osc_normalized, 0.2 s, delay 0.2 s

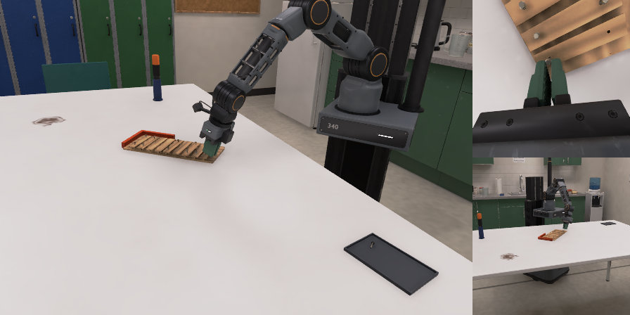R 509 -335 38, -1 -33 -94, -100 4 -1, 6. Base. Camera 1357 215 469, -80 -43 -41, -49 87 3

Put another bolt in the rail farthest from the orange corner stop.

[0.000, 0.002, -0.013, 0.000, 0.000, 0.000, 1.00, 0.000, 0.000, 0.000]
